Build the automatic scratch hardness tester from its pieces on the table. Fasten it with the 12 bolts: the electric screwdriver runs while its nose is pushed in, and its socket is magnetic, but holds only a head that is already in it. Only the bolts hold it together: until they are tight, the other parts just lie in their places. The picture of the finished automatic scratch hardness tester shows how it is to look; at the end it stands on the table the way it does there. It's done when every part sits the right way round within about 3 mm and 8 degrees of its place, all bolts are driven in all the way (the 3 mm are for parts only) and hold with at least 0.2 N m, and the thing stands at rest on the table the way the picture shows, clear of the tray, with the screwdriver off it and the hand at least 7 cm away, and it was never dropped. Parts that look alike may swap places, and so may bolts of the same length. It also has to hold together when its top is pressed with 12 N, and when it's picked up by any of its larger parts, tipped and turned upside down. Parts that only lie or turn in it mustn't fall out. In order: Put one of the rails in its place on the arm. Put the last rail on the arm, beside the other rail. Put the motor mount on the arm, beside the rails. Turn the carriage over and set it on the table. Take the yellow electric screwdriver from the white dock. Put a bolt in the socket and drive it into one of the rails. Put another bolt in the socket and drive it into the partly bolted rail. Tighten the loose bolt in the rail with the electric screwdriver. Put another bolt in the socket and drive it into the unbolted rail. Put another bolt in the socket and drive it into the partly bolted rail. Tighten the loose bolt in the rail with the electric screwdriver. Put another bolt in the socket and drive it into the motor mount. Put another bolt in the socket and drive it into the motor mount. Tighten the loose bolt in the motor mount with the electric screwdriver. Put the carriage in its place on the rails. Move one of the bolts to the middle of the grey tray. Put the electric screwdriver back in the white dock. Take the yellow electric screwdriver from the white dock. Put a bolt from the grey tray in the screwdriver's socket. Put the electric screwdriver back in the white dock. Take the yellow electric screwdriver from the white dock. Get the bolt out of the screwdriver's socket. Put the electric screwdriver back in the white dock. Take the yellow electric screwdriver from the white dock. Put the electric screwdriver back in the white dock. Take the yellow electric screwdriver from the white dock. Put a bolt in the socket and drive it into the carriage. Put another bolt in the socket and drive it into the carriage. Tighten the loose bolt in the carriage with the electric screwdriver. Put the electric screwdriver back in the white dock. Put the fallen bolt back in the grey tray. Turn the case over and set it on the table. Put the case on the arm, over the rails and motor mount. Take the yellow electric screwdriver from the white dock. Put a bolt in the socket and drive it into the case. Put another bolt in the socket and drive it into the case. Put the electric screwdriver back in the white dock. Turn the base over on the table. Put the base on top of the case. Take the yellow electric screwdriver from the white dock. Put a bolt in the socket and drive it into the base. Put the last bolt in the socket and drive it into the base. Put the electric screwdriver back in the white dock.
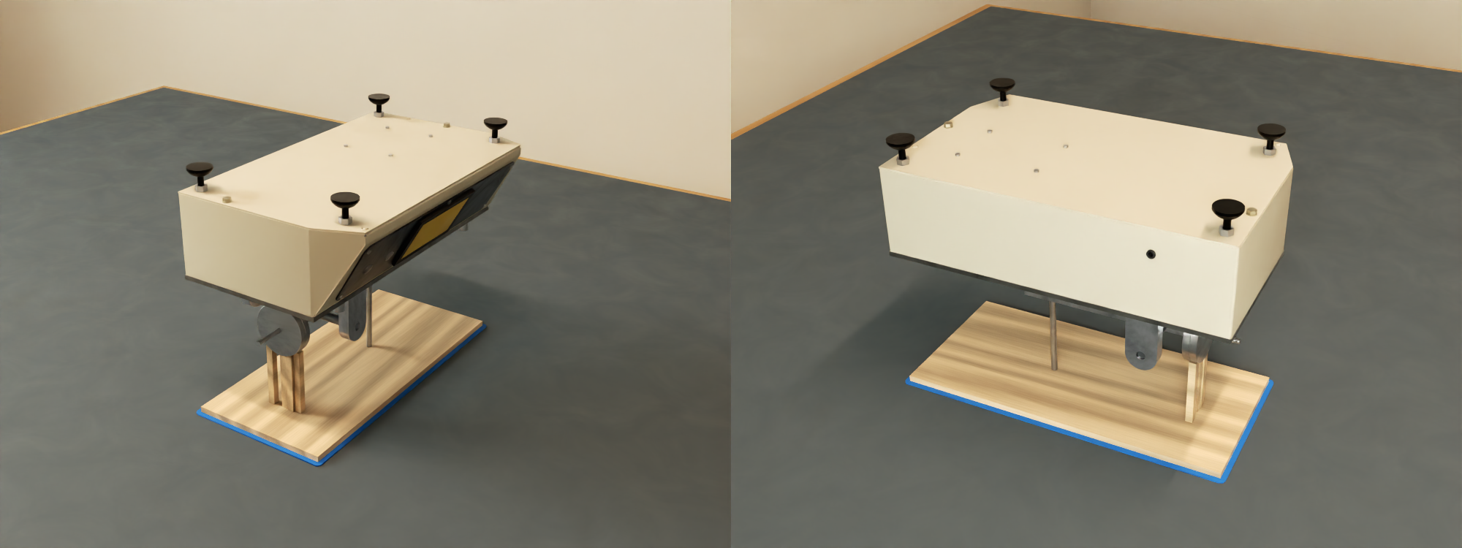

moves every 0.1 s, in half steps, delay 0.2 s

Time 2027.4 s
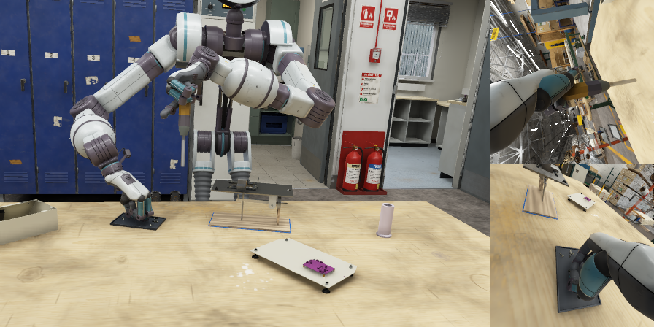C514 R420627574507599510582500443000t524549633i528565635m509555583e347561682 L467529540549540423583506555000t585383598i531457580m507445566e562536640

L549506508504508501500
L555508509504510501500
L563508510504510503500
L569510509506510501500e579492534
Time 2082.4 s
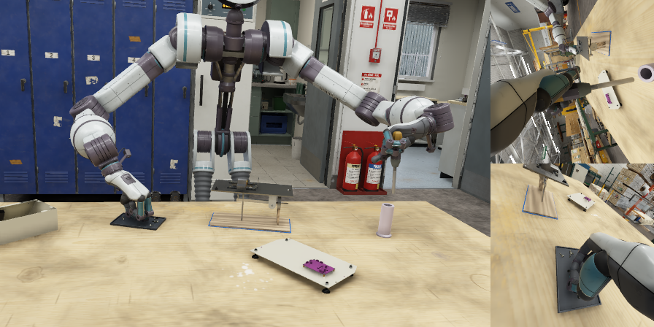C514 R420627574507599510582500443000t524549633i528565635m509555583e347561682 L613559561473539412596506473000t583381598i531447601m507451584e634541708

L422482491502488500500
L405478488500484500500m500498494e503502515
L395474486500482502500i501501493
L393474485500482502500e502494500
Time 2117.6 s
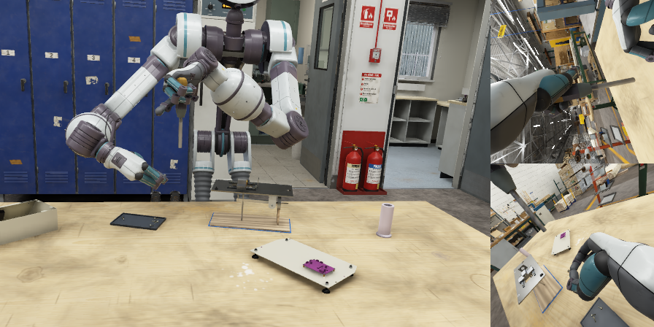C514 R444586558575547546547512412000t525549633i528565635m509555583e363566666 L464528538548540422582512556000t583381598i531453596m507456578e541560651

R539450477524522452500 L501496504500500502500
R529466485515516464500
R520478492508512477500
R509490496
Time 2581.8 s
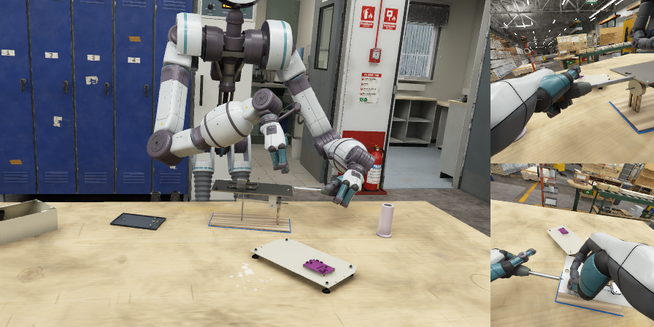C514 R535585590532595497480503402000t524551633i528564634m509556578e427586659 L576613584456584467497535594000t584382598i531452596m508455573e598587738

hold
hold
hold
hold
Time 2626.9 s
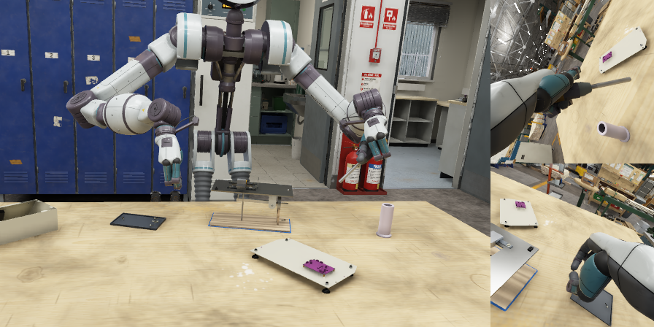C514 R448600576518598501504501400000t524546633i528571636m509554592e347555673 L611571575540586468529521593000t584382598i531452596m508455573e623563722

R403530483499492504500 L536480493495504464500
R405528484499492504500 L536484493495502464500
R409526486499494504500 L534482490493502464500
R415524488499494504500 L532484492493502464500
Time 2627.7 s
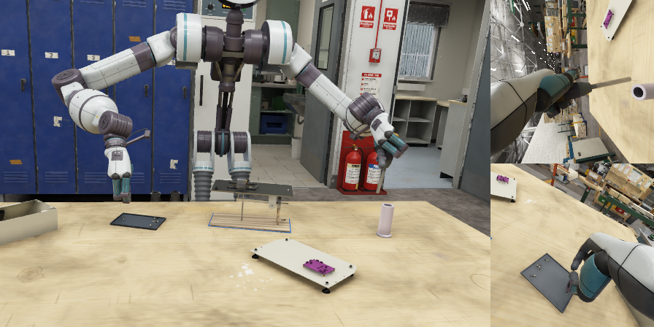C514 R411611570512599502514500401000t524546633i528571636m509554592e329536683 L627562571576552460540511591000t584382598i531452595m508455573e627559723

L511498498498500489500
R500500500 L506502499499500494500
L502502500499500496500
hold
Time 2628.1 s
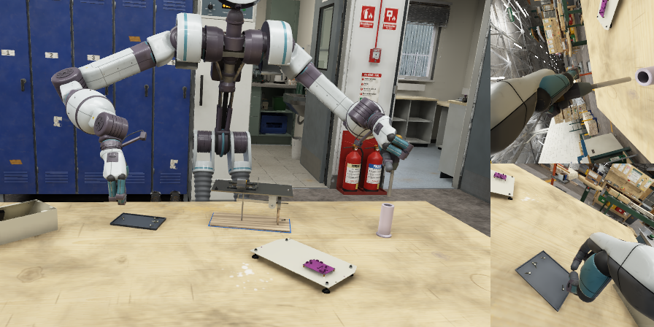C514 R409612570512599502514500401000t524546633i528571636m509554592e328535684 L631562570581541458542509590000t584382598i531452595m508455573e627559724

L500498500
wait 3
L500500500500500502500
hold
hold
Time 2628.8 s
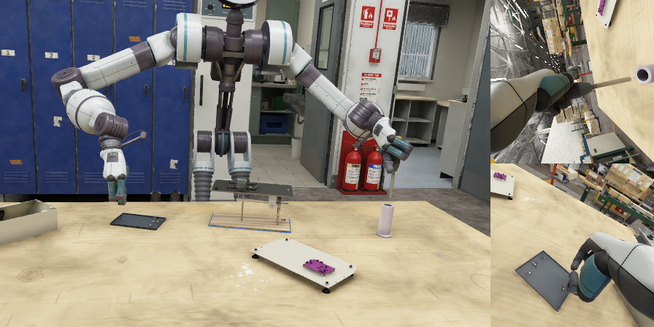C514 R409612570512599502514500401000t524546633i528571636m509554592e328535684 L631562570581540458543508590000t584382598i531452595m508455573e626560725

hold
hold
L500498502
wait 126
L498504500502500502500
L498510500
L500522498
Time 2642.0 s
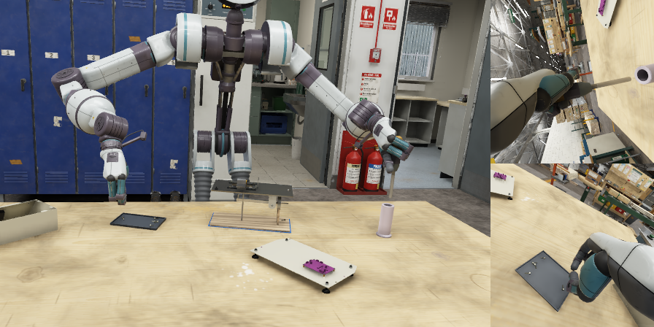C514 R409612570512599502514500401000t524546633i528571636m509554592e328535684 L631562570581540458543509590000t584382598i531452595m508455573e626560725

L500534498499500504500
L500546500
L502552502
L500556502
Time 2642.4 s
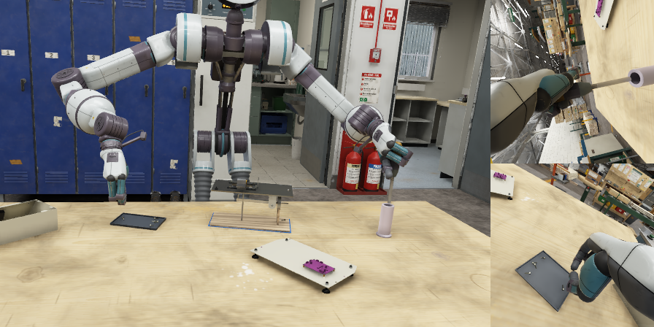C514 R409612570512599502514500401000t524546633i528571636m509554592e328535684 L631568570581541458542510590000t584382598i531452595m508455572e625561725

L500560502
L500556500
L498550500
L498542500
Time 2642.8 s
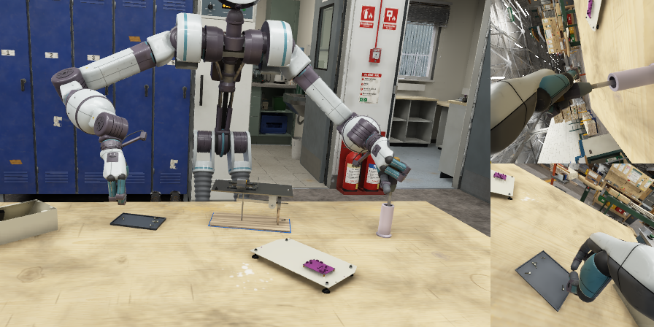C514 R409612570512599502514500401000t524546633i528571636m509554592e328535684 L632580570581542458542510590000t584382598i531452595m508455572e621566727

L498532500
L500520502
L500512502
hold
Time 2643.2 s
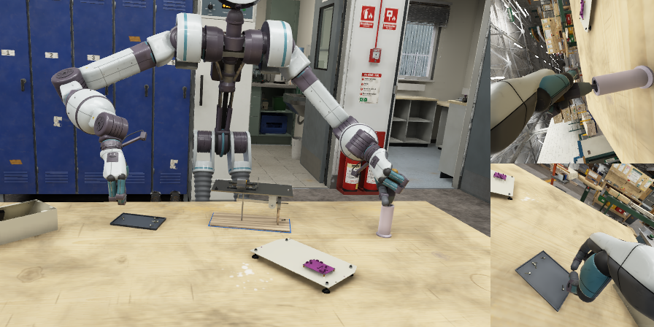C514 R409612570512599502514500401000t524546633i528571636m509554592e328535684 L632589570581541458542510590000t584382598i531452595m508455572e617571728

hold
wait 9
L500500502
L500502502
L500506500
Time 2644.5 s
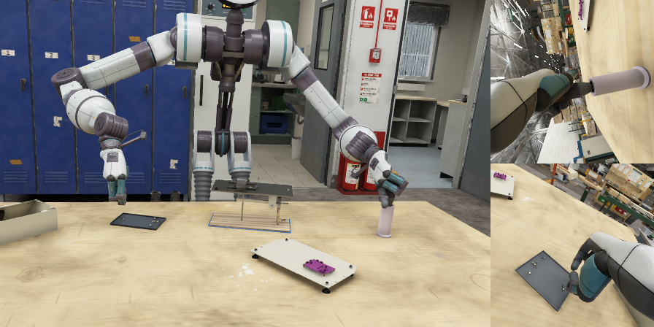C514 R409612570512599502514500401000t524546633i528571636m509554592e328535684 L632590570581541458542510590000t584382598i531452595m508455572e617571728

L500508500
L500510500
L498510500
L498510500
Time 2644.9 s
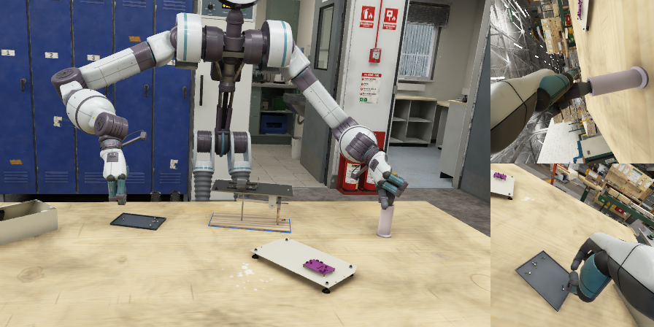C514 R409612570512599502514500401000t524546633i528571636m509554592e328535684 L632591570581541458542510590000t584382598i531452595m508455572e616572729

L500510500
hold
L500500500i501500493
hold
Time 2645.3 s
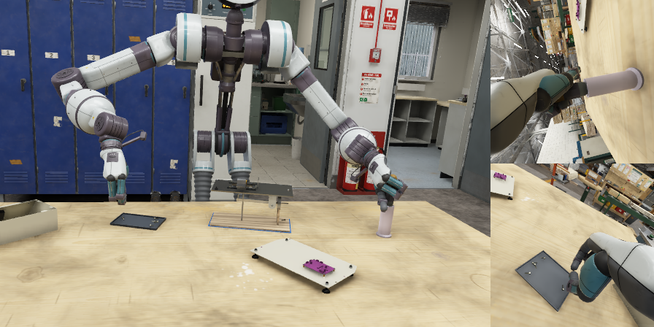C514 R409612570512599502514500401000t524546633i528571636m509554592e328535684 L631593570580542458542510590000t584382598i531452595m508455572e615572729

hold
hold
hold
hold
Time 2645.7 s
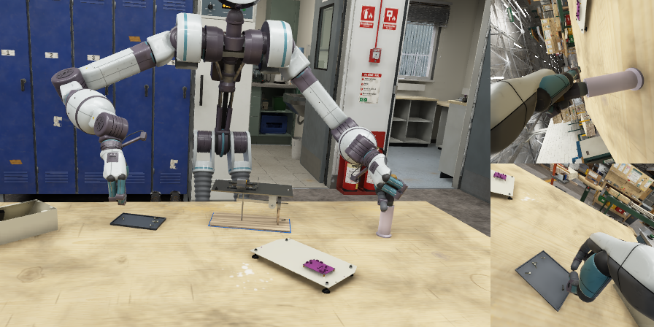C514 R409612570512599502514500401000t524546633i528571636m509554592e328535684 L631593570580542458542510590000t584382598i531453595m508455572e616572729

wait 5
L500500498i500500495m500497497
Li500491509m500496518
Li501470526m499477548
Li502456532m499445561
L502502498i502452524m499440547
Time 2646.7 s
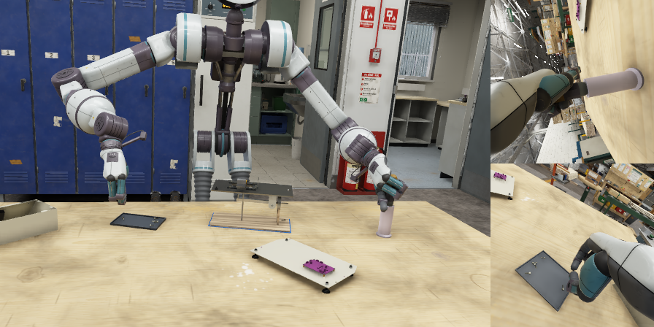C514 R409612570512599502514500401000t524546633i528571636m509554592e328535684 L631593570580542458543510590000t584383598i531450600m508455581e616572729

Li501474510m500458520
Li501487502
hold
hold
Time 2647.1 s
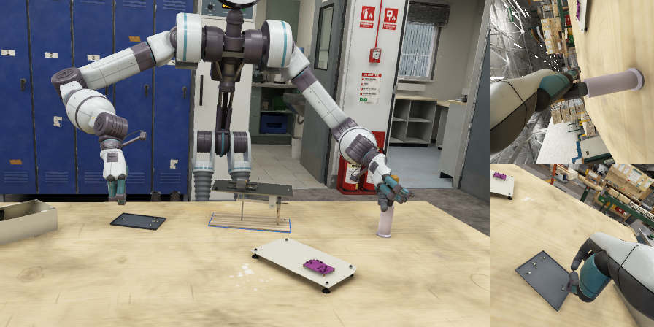C514 R409612570512599502514500401000t524546633i528571636m509554592e328535684 L631593570580542458542510590000t583382599i533401629m507396638e616572729

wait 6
Lt500500499
hold
hold
L500500500
hold
L498500500t500500501
L496500499
L494502499
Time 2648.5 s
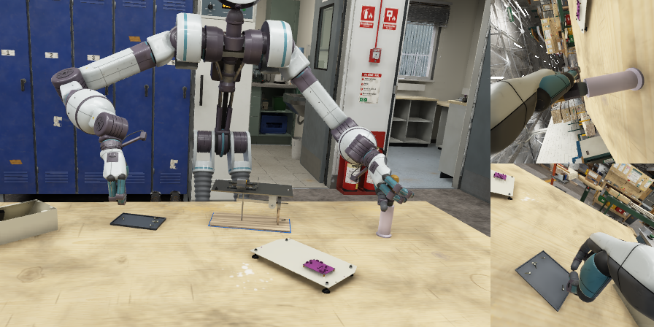C514 R409612570512599502514500401000t524546633i528571636m509554592e328535684 L631593570580542458542510590000t583382598i533399629m507395637e616572729

hold
L496500499
L494500501
L490500500
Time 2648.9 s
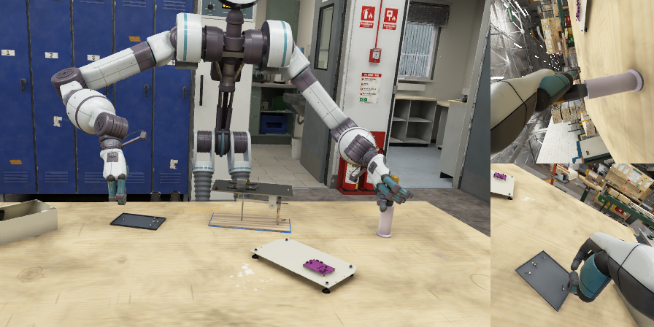C514 R409612570512599502514500401000t524546633i528571636m509554592e328535684 L631593570580542458542510590000t583382599i533399629m507395637e615573729

L486500499
L482498499500500498500
L473494505501500496500
L463490511499500496500
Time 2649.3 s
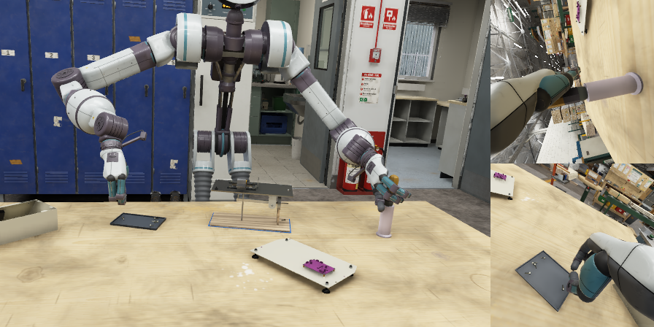C514 R409612570512599502514500401000t524546633i528571636m509554592e328535684 L629593570580542458542510590000t583382599i533399629m507395637e614574728

L454486516499500494500
L454486516500500492500
L465488514500500492500
L478492510499500494500
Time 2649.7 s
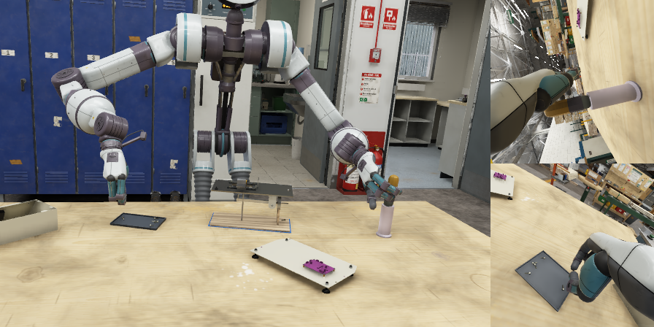C514 R409612570512599502514500401000t524546633i528571636m509554592e328535684 L621591572582539457543508590000t583382599i533399629m507395637e612576729

L491496504
hold
hold
hold
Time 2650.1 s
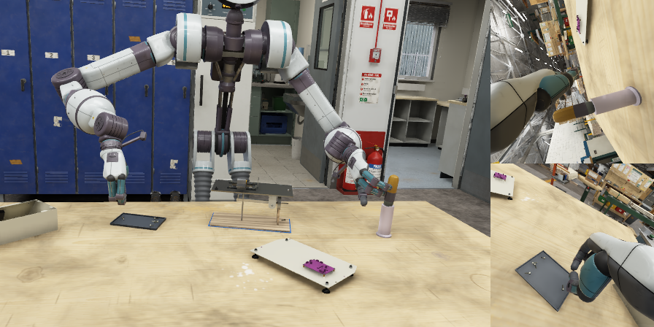C514 R409612570512599502514500401000t524546633i528571636m509554592e328535684 L616589574583535457543507590000t583382599i533399629m507395637e610578730

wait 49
L506500501
L514502501
L526506503
L534510503
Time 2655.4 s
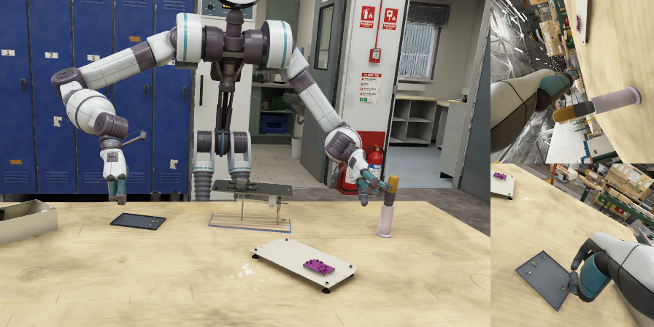C514 R409612570512599502514500401000t524546633i528571636m509554592e328535684 L617589574583535457543507590000t583382599i533399629m507395637e610578730

L540510504
L540510502500502500500
L536506503
L530502502
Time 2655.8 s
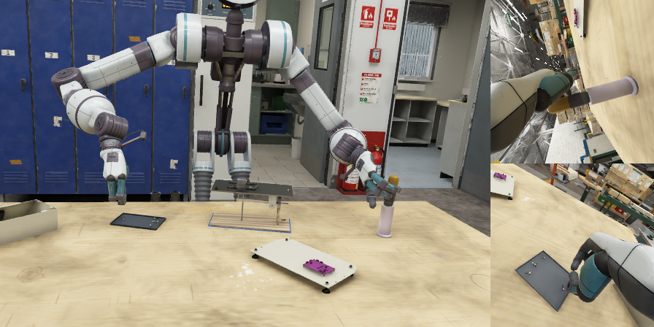C514 R409612570512599502514500401000t524546633i528571636m509554592e328535684 L624591575583535457543507590000t583382599i533399629m507395637e612576732

L524502503
L516500501
L510500500
L506500501
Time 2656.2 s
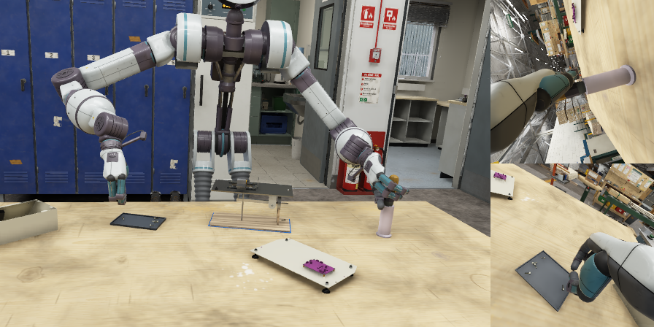C514 R409612570512599502514500401000t524546633i528571636m509554592e328535684 L630591575583535457544507590000t583382599i533399629m507395637e615573734

hold
hold
Li499507498m500507497
Li499516492m500518491
Li499516492m500517491
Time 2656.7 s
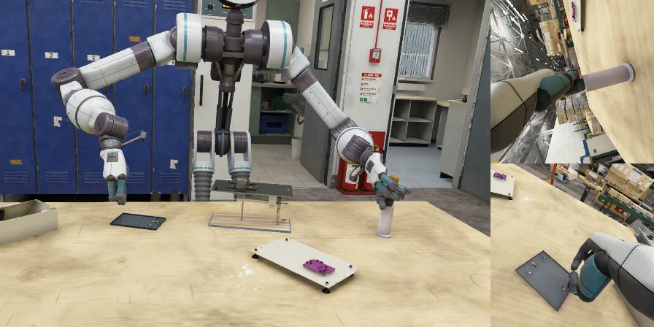C514 R409612570512599502514500401000t524546633i528571636m509554592e328535684 L631591575583535457544507590000t583382599i533399629m507395637e616573734

Li500514490m500516489
Li500512489m500514488
Li500511488m500512487
Li500498503m500511487
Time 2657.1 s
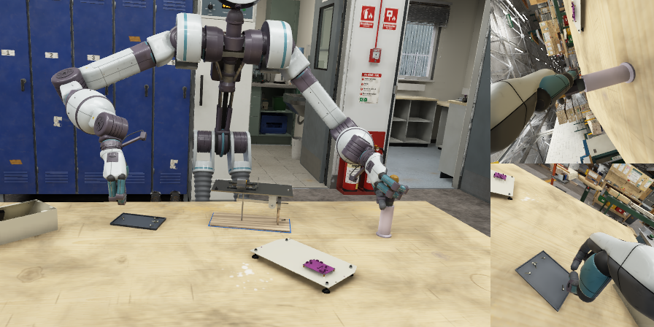C514 R409612570512599502514500401000t524546633i528571636m509554592e328535684 L631591575583535457544507590000t583382599i532416621m507413627e616573734

Lm500508486
Li500501498m500501499
Li500503497m500501498
L502498500m500501498
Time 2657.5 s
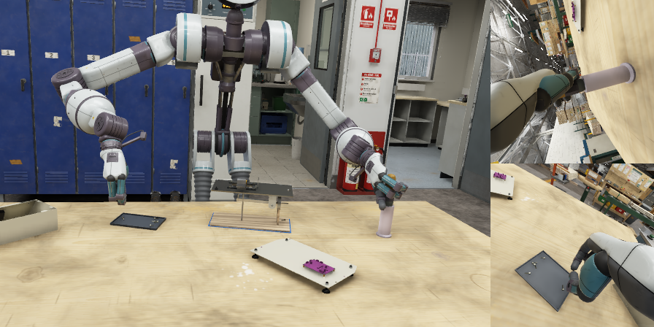C514 R409612570512599502514500401000t524546633i528571636m509554592e328535684 L631591575583535457544507590000t583382598i533420618m507428610e616573734

Li500504496m500502496
Lm500502496
Li499504495m500502496
Li499503496
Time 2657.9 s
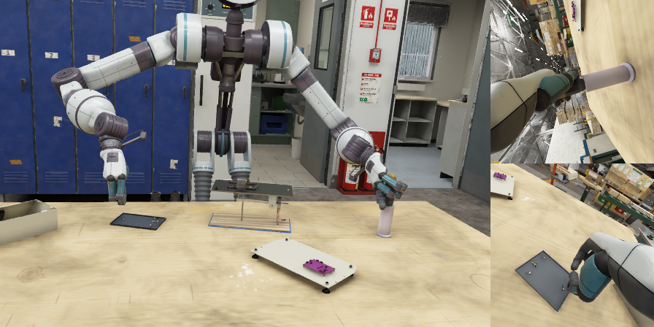C514 R409612570512599502514500401000t524546633i528571636m509554592e328535684 L631591575583535457544507590000t583382598i533423615m507430607e616573734

L500500500i500503496m500502496
L500500498i500503497m500502496
L500500498502500502500i500503497
L501500496i500503497m500501496
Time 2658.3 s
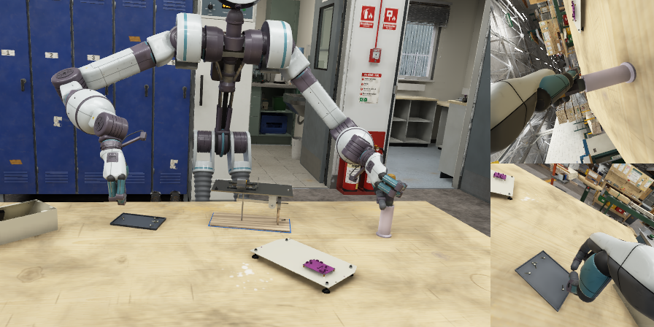C514 R409612570512599502514500401000t524546633i528571636m509554592e328535684 L631591575583535457543507590000t583382598i532427611m507432603e615573734

L501500494i500503497m500501496
L501500494502502502500i500503497m500501496
L503500494i500503496m500501496
L505502493502500502500m500501496
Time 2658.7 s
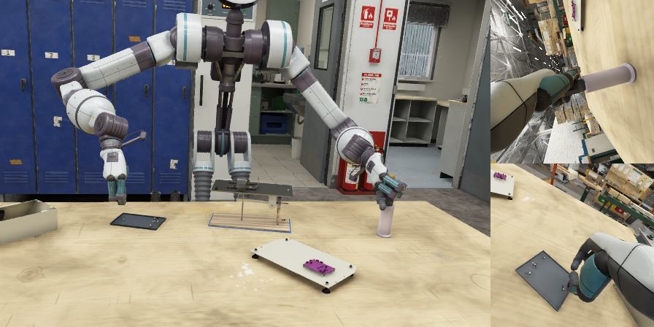C514 R409612570512599502514500401000t524546633i528571636m509554592e328535684 L631592574583536458543506590000t583382598i532431609m507434598e616573732

L503502493i500502496
L503502493502498502500i500502496m500501496
L503504493i500502496
L503504493i500502496m500501496
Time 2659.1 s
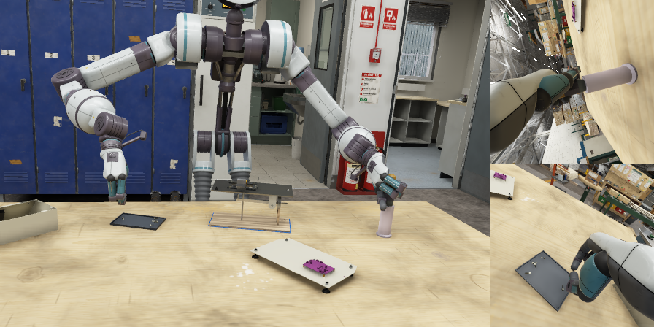C514 R409612570512599502514500401000t524546633i528571636m509554592e328535684 L631592573582538457544506590000t584382598i532434607m507435595e617572731

Li500502496
L503502494500498500500i500502496m500501496
L503502494i500502496
Li500502496
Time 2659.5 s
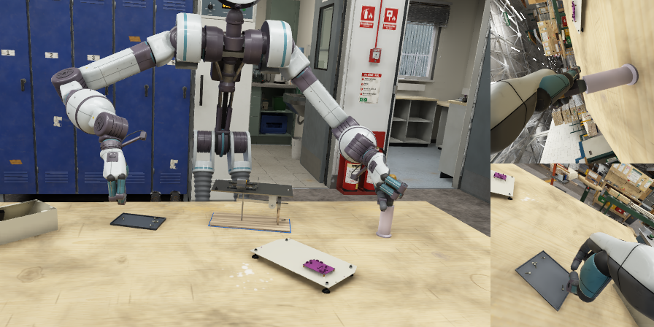C514 R409612570512599502514500401000t524546633i528571636m509554592e328535684 L632592572582539458544506590000t584382598i532437605m507438594e617571730

Li500502496m500500496
Li500502496m500500496
Li500502496m500500496
Li500502496m500500496
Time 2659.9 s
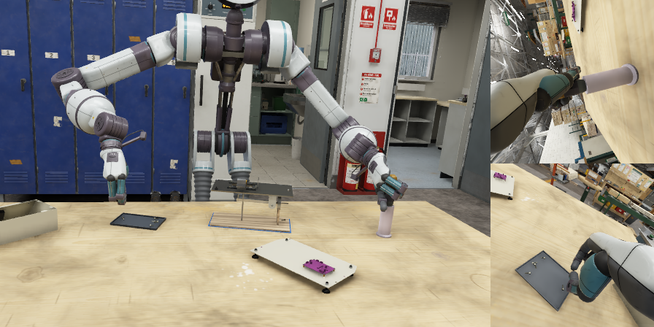C514 R409612570512599502514500401000t524546633i528571636m509554592e328535684 L632592572582540458544505590000t584382598i532439604m507439592e617571730

Lm500500496
Li500502496m500500496
L500500498500500500500m500500496
Li500502496m500500496
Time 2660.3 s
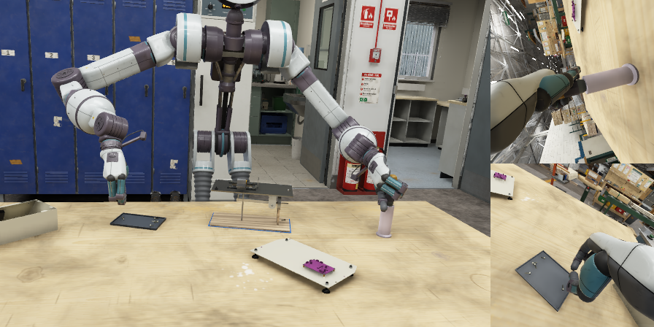C514 R409612570512599502514500401000t524546633i528571636m509554592e328535684 L632592572582540458543505590000t584382598i531441602m507441591e617571730

Lm500500495
Li500502496
hold
Li500502496m500500495
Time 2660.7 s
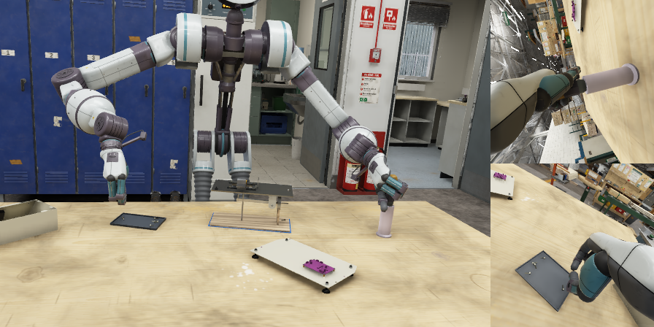C514 R409612570512599502514500401000t524546633i528571636m509554592e328535684 L632592571582540458544505590000t584382598i531443601m507442590e617571730

hold
L502494500i500502496
L502486500m500499495
L500470500i500501496m500499495
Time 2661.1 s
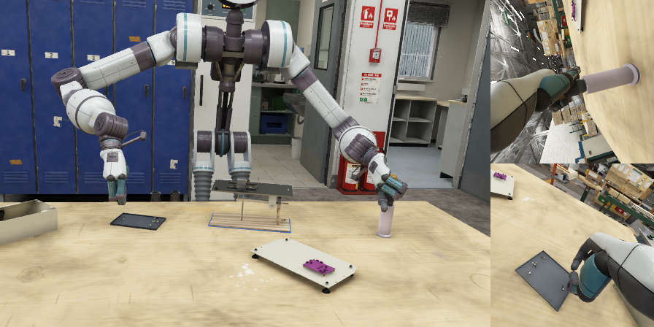C514 R409612570512599502514500401000t524546633i528571636m509554592e328535684 L632592571582540458543505590000t584382598i531444600m507444589e617571730

L498454502i500501496m500499495
L498438502m500499495
L500430502i500501496e530466492
L500420500i500501495m500499495
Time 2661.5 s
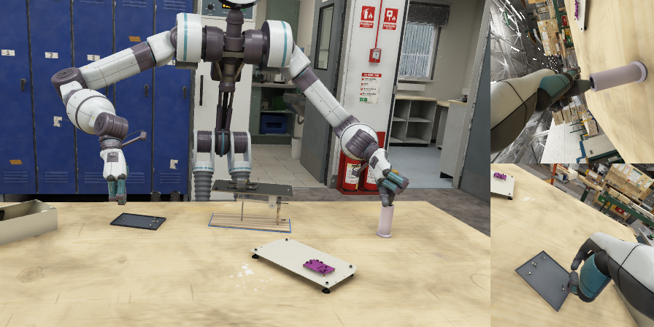C514 R409612570512599502514500401000t524546633i528571636m509554592e328535684 L632587571582539458543505590000t584382598i531445599m507445588e619569729

L498418500
L498420500i500501495m500499495
L498428498m500499495
L500446500i500501495
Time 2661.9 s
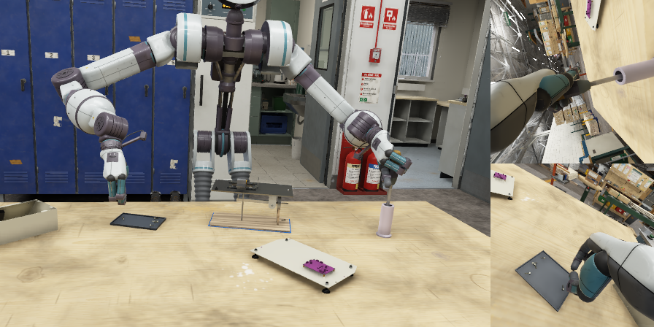C514 R409612570512599502514500401000t524546633i528571636m509554592e328535684 L632571572582539458544505590000t584382598i531447598m507446587e625562727

L500466500m500499494
L500484500i500501495
hold
Li500501495m500498494
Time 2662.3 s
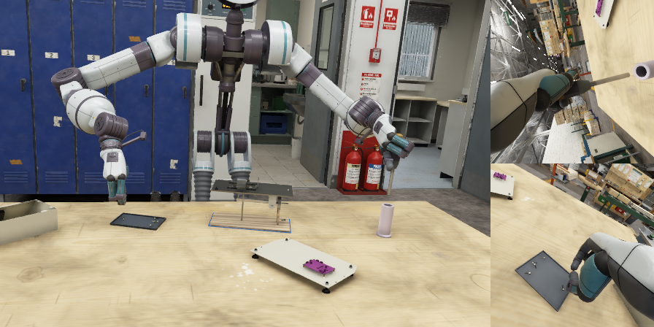C514 R409612570512599502514500401000t524546633i528571636m509554592e328535684 L632560572582539458543505590000t583382598i531448597m508447586e628558725

hold
Li500501495
Lm500498494
hold
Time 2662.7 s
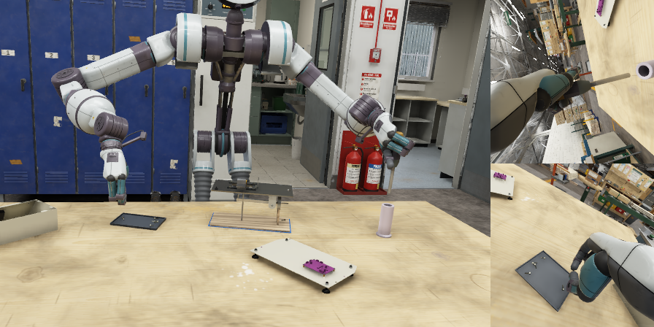C514 R409612570512599502514500401000t524546633i528571636m509554592e328535684 L632559571582539458543505590000t583382598i531450596m508448585e628557725

Li500501495
Lm499498494
hold
Li500501495
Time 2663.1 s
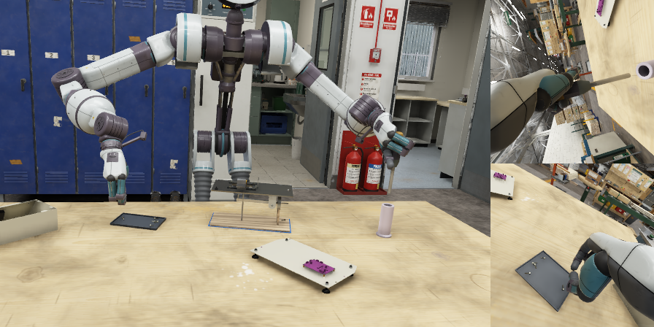C514 R409612570512599502514500401000t524546633i528571636m509554592e328535684 L632559571582539458543505590000t583382598i531451594m508449584e628558725

Lm500497494
hold
Li500500495m500497494
hold
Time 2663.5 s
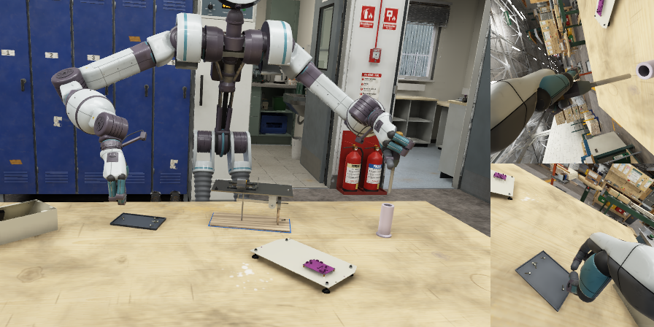C514 R409612570512599502514500401000t524546633i528571636m509554592e328535684 L632559571582539458543505590000t583382598i531452593m507450583e628558725

Li500500495
Lm500497494
Li500500495
hold
